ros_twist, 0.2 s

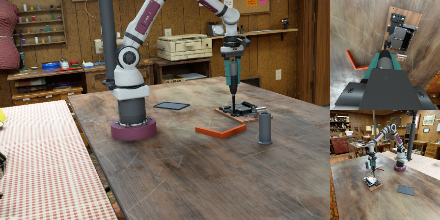R 407 -24 153, 0 -1 -100, 99 12 0, 32. Camera -315 -1402 450, 29 92 -25, 95 -32 -7

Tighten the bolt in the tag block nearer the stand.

twist: {linear: {x: 0.004, y: 0.000, z: -0.002}, angular: {x: 0.00, y: 0.00, z: 0.00}}
gripper: {position: 0.000}
